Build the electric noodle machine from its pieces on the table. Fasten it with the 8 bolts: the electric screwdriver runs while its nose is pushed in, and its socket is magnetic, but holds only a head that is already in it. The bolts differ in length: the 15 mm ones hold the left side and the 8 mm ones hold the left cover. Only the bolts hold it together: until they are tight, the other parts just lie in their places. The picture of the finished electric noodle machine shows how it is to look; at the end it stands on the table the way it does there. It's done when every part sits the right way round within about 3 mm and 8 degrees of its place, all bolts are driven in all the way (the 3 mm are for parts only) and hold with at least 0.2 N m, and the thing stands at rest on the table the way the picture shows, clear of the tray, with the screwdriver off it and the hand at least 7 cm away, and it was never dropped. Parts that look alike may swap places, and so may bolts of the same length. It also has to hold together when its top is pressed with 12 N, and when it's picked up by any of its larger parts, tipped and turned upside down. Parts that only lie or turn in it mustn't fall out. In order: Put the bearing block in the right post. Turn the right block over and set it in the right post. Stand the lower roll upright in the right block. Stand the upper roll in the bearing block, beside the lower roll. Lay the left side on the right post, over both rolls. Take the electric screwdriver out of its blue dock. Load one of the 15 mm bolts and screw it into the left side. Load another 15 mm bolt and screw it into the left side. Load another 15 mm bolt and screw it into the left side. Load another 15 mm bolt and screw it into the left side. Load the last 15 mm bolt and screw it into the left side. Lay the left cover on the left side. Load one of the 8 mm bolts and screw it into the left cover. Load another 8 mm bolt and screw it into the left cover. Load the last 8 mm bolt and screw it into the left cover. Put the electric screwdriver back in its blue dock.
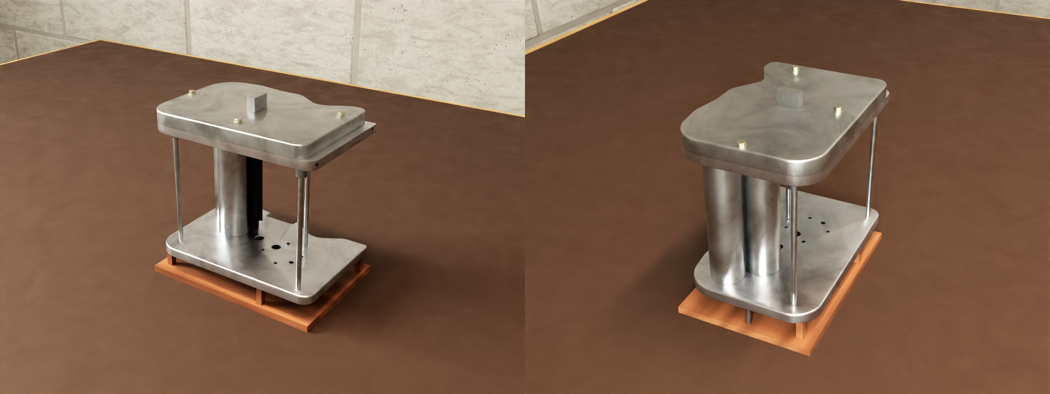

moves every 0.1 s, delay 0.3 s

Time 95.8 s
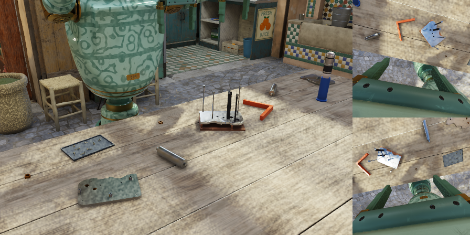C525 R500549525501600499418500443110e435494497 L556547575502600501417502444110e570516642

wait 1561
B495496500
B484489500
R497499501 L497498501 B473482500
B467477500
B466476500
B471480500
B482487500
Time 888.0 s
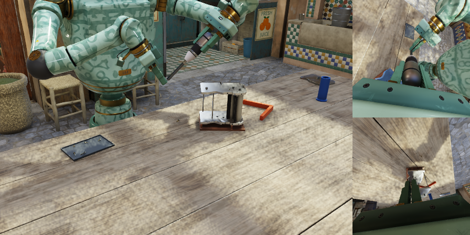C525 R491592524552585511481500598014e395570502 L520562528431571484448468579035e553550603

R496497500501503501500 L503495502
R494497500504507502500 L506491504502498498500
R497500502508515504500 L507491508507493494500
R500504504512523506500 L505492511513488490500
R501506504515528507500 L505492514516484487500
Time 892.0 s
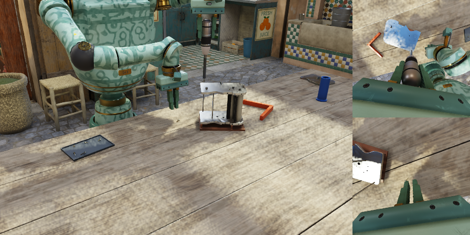C525 R498623535505600494404503472009e428566513 L528558546501600499400501493035e557518611

R502511504499535502500
R502510504499533501500
R502508503499524500500
R502505504499515500500e508491501
R501505507500510500500e516465495
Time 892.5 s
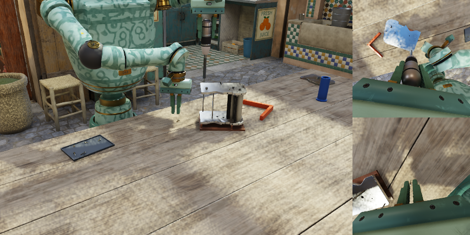C525 R500629538497600492406500533009e433566518 L528558546501600499400501493035e557518611

R500505506500510501500e526436495
R499505498499510500500e524443501
R499507494499508500500e513472505
R500507497500504500500
R500505500
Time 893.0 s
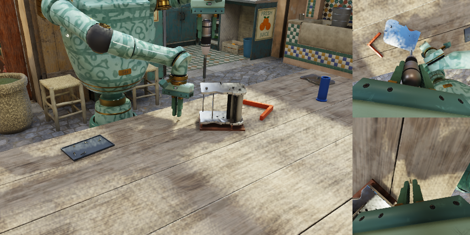C525 R500632539495599491413500550009e442547518 L528558546501600499400501493035e557518611

R499503501
R499502501
hold
hold
hold
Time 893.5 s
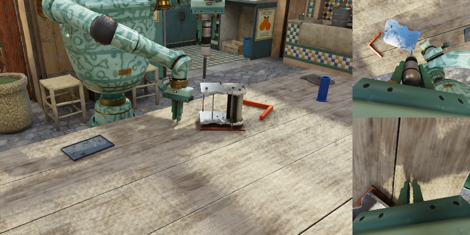C525 R500635539495600492415500553009e443546519 L528558546501600499400501493035e557518611

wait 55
L500499502
L500501502
L499502502
L499503501
L499502501
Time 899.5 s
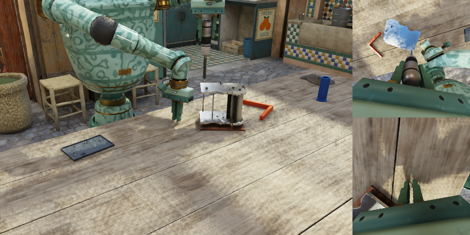C525 R500635539495600492415500553009e443546519 L528558546501600499400501493035e557518611

L499498501
hold
hold
hold
hold
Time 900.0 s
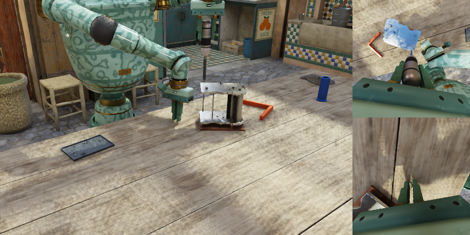C525 R500635539495600492415500553009e443547519 L528559546501600499400501493035e558518611

hold
hold
L499499500
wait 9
L499498500
L499497500
hold
L500497501500500499500
hold
hold
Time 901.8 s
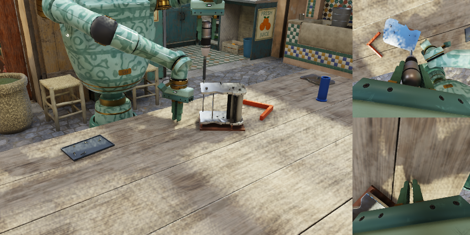C525 R500635539495600492415500553009e443546519 L527559546501600499400501493035e557518611

hold
hold
hold
hold
hold
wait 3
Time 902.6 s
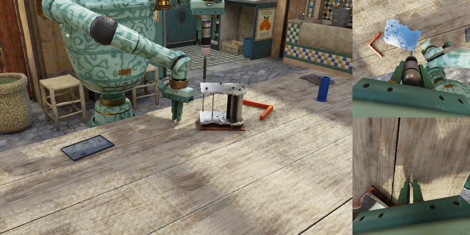C525 R500635539495600492415500553009e443546519 L528558546502600499400502493035e557518611

hold
hold
hold
hold
hold
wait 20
